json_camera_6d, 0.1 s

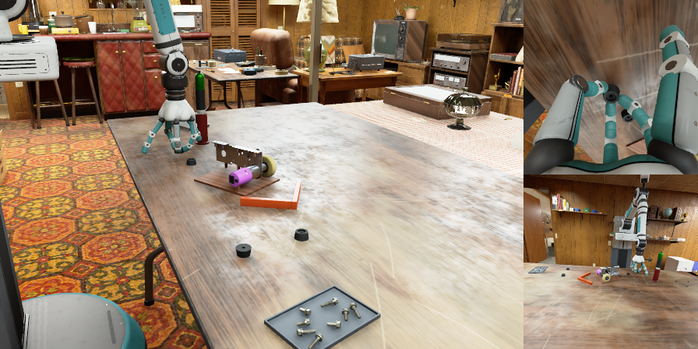R -254 -84 1393, -1 94 35, 69 26 -68, 23, tips 0 -20 145, 97 -32 141, 12 16 145, -11 15 146, -98 -31 141. Base. Camera 437, 0 -94 -35
{"arm": {"position": [-0.254, -0.084, 1.393], "rotation": [0.728, -0.236, 0.643, 0.685, 0.260, -0.680], "gripper": 0.023, "thumb": [0.000, -0.020, 0.145], "index": [0.097, -0.032, 0.141], "middle": [0.012, 0.016, 0.145], "ring": [-0.011, 0.015, 0.146], "little": [-0.098, -0.031, 0.141]}, "base": [0.000, 0.000, 0.000]}

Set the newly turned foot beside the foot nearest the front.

{"arm": {"position": [-0.253, -0.073, 1.398], "rotation": [0.733, -0.234, 0.638, 0.680, 0.259, -0.686], "gripper": 0.020, "thumb": [0.000, -0.019, 0.145], "index": [0.097, -0.032, 0.141], "middle": [0.011, 0.014, 0.144], "ring": [-0.010, 0.014, 0.145], "little": [-0.097, -0.031, 0.141]}, "base": [0.000, 0.000, 0.000]}
